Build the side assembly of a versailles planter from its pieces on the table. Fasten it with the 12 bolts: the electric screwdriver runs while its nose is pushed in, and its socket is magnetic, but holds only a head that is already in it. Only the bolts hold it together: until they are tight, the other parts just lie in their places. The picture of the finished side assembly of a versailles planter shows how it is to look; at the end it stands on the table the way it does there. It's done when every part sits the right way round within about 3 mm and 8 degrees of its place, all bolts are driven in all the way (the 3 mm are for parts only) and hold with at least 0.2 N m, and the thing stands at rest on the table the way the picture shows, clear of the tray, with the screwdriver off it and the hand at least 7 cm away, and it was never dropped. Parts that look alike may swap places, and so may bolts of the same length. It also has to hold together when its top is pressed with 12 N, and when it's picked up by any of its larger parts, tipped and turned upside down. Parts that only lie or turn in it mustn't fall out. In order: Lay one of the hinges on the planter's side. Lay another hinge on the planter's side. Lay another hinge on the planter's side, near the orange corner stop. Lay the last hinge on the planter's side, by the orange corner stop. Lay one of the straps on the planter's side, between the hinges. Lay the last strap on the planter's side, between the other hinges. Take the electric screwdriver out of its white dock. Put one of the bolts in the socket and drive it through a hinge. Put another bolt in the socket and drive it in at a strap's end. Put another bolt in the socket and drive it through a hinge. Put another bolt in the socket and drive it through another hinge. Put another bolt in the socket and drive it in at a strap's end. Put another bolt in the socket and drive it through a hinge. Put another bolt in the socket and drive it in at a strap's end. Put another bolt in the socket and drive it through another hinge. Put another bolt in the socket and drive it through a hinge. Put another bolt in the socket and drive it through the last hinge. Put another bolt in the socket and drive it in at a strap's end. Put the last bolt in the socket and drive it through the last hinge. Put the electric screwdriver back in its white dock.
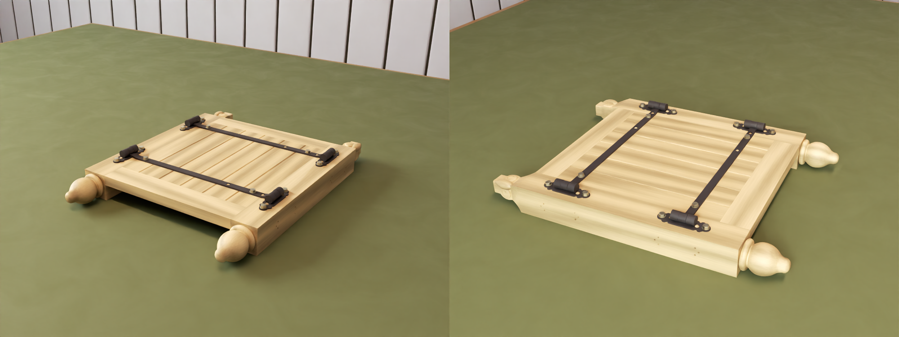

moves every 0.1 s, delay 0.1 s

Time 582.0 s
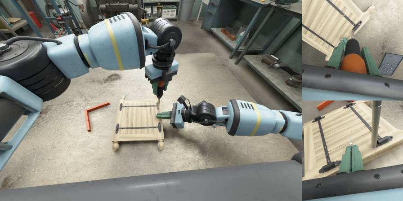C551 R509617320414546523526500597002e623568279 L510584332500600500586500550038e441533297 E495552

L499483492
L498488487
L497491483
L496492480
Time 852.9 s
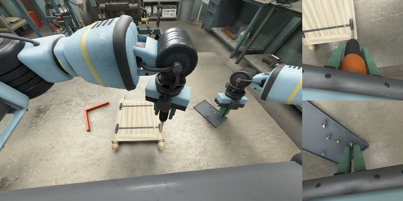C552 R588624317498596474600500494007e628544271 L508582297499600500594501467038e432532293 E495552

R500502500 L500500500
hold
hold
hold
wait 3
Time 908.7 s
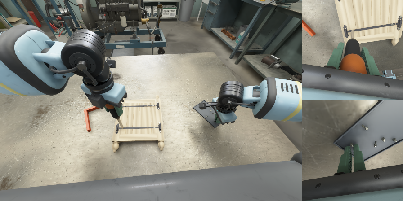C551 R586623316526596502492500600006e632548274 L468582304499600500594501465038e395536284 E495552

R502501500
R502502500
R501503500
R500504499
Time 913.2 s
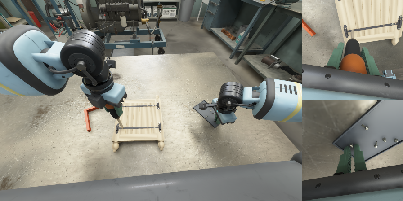C551 R587624317526596502492500600009e632548274 L468582304499600500594501465038e394536284 E495552

R501502499500500500496
hold
hold
R501502499499500500495
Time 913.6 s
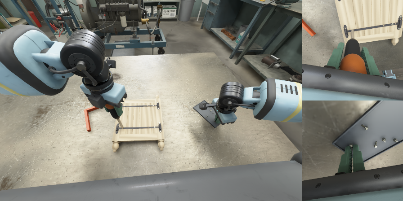C551 R587624317526597503492499600005e633548274 L468582304499600500594501465038e394536284 E495552

hold
hold
hold
hold
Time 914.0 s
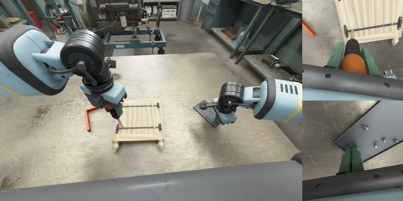C551 R587624317526597502492500600002e633548274 L468582304499600500594501465038e394536284 E495552

hold
hold
hold
hold
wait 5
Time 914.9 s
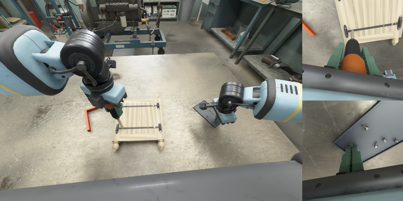C551 R587624317526597502492500600002e633548274 L468582304499600500594501465038e394536284 E495552

hold
hold
hold
hold
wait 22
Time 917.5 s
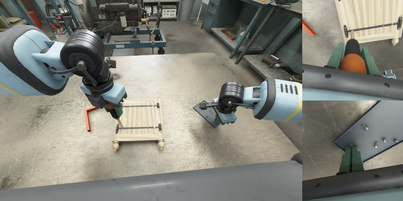C551 R587624317526597502492500600002e633548274 L468582304499600500594501465038e394536284 E495552

hold
hold
hold
hold
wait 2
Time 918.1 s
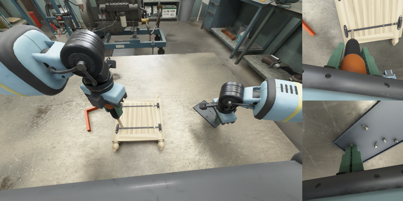C551 R587624317526597502492500600002e633548274 L468582304499600500594501465038e394536284 E495552

hold
hold
hold
hold
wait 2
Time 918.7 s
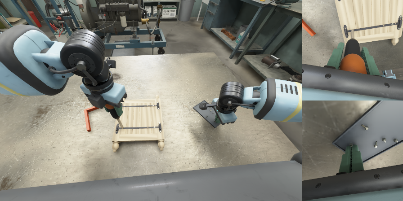C551 R587624317526597502492500600002e633548274 L468582304499600500594501465038e394536284 E495552

hold
hold
hold
hold
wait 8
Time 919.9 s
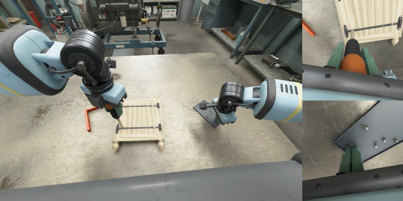C551 R587624317526597502492500600002e633548274 L468582304499600500594501465038e394536284 E495552

hold
hold
R500500500
R501496500 L500500500
R498490500501500501500 L500502500
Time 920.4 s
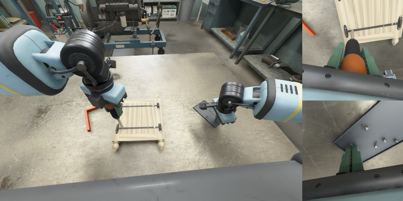C551 R587624317526597502492500600002e633548274 L468582304499600500594501465038e394536284 E495552

R490484499502501504500 L500503499
R479483500502502508500 L500504499
R465488500503503513500 L500507500
R453493500504504517500e497499504 L499508501
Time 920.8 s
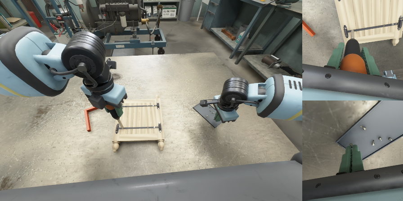C551 R582619316520598504494497600002e633547273 L468583304499600501594501466038e394536284 E495552

R448495499505504520500 L499509501
R447496498505505522500 L499510500
R445498496504505522500 L500511500
R445496496503504522500e495508507
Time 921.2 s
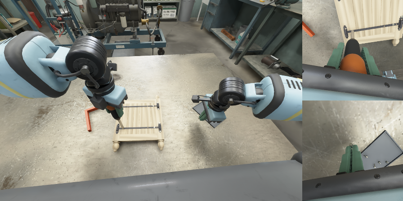C551 R561617316492599510502490599002e632549275 L468585305500600500594500465038e394538284 E495552

R445495496503504522500
R446494496503504522500
R445491496502504522500
R445492496501504522500e488515509
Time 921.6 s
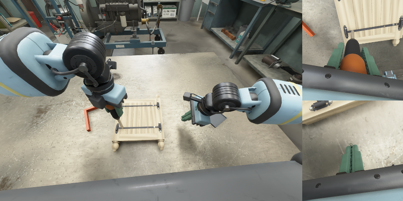C551 R536613313461591516513488598002e629552278 L468583304499600500594501465038e394537284 E495552

R444494497501504523500
R444494498501503523500
R445493496501503522500
R446492496501503521500e477532507
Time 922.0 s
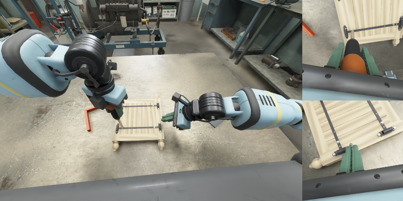C551 R512611312435573520521492597002e622562283 L468584305499600500594501466038e394537284 E495552

R449494497500502520500
R454498499500502517500
R461505504500501511500
R467510508500501505500e472520507
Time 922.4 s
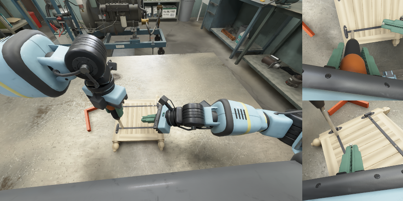C551 R490608310417551522526499597002e611577285 L468584305499600500594501465038e394537284 E495552

R471513510
R476514509
R481513506
R487511504
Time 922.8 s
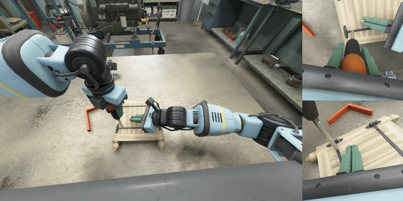C551 R476613313415547523526501596002e599584288 L468584305499600500594501465038e394537284 E495552

R494508502500500501500
R499506501
R500504500
R500504501500500499500
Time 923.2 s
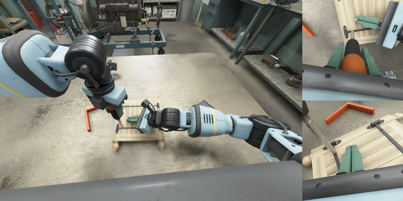C551 R473617314414546523526501596002e595586287 L468584305499600500594501466038e394537284 E495552

hold
hold
hold
hold
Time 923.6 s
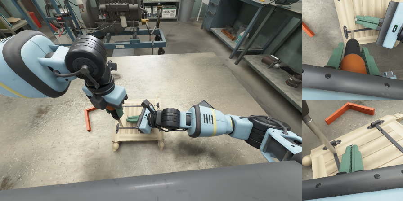C551 R473617314414546523526500596002e595587287 L468584305499600500594501466038e394537284 E495552

hold
hold
hold
hold
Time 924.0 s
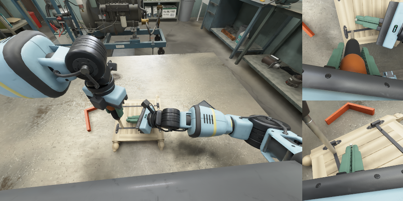C551 R473617314414546523526500596002e595587287 L468585305499600500594501466038e394537284 E495552

hold
hold
hold
hold
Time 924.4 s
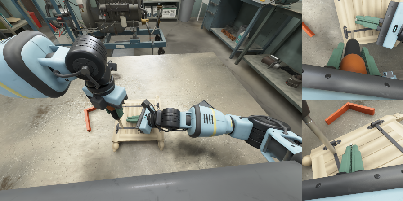C551 R473617314414546523526500596002e595587287 L468585305499600500594501466038e394537284 E495552

hold
hold
hold
hold
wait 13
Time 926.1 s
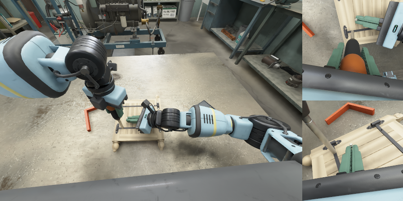C551 R473617314414546523526500596002e595587287 L468585305499600500594501466038e394537284 E495552

hold
hold
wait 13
L499506500
L499502500
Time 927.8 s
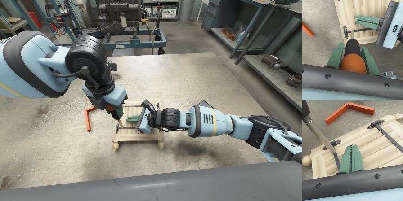C551 R473617314414546523526500596002e595587287 L468585305499600500594501466038e394537284 E495552

L499496500
L499489501
L501484503
L504480508
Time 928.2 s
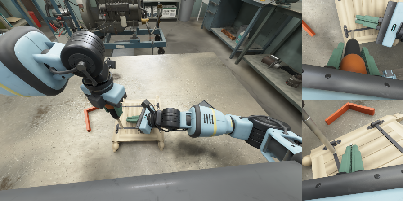C551 R473617314414546523526501596002e595586287 L468581305499600500594501466038e394536283 E495552

L506484514
L507488519
L506491519
L504494514
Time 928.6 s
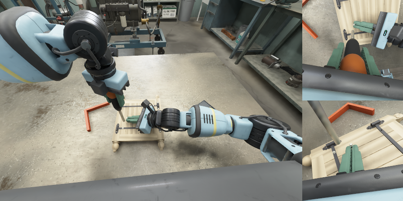C551 R473617314414546523526501596002e595587287 L471575311499600499594500465038e398533286 E495552

L502496508
L501498503
hold
hold
hold
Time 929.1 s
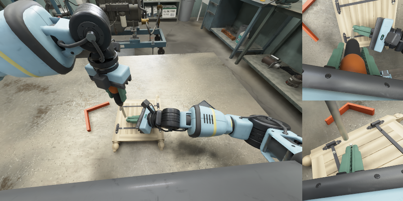C551 R473617314414546523526501596002e595587287 L471574314499600500594501465038e400532287 E495552

hold
hold
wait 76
L500501501500502500500
L501503502500507500500
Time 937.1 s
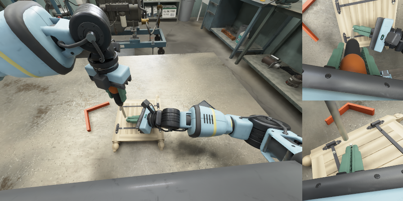C551 R473617314414546523526501596002e595587287 L471574314499600500594501465038e400532287 E495552

L502506502500510500500
L502507503500511500500
R501503500 L501507503500509500500
L501504502
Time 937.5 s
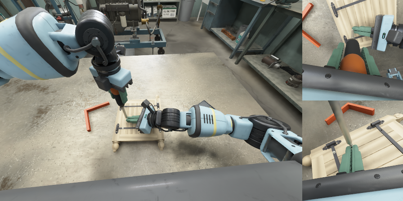C551 R473617314414546523526501596002e595587287 L472577315499600500588501452038e401534287 E495552

L501502501500499500500
L500500500500496500500
L500500499500495500500
L500500499500494500500
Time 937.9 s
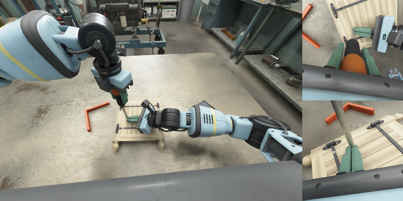C551 R473617314414546523526500596002e595587287 L472578315499600500589501454038e401535288 E495552

L500501499500494500500
L501500500500494500500
L501499500500494500500e500496500
L500498501500494500500
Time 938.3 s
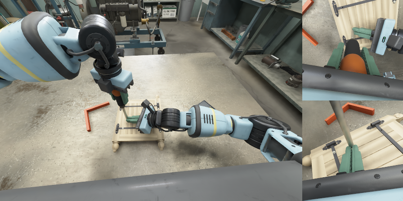C551 R473617314414546523526501596002e596587287 L472578315499600500592501462038e401535288 E495552

L500499501500494499500
L499499501500494499500
hold
L500499501501502500500
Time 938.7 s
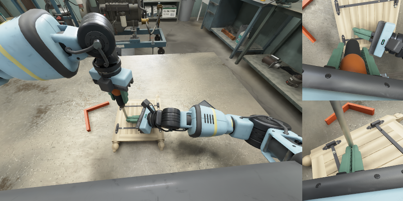C551 R473616314414546523526501596002e596586287 L472578315499600499595500470038e401533287 E495552

L500499501501506500500
L500500500501506500500
L500500500501505500500
L500499500500504500500
